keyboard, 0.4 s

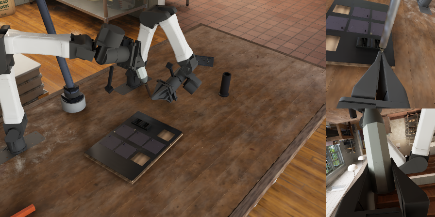R -66 601 1061, 60 29 75, -79 3 62, 34. L -12 787 1120, -60 37 -71, -77 0 64, 2. Camera 883, 2 60 80, 100 -4 0

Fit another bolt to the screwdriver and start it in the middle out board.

R> x10 L> a2 r2 s2 i1 e1 x2
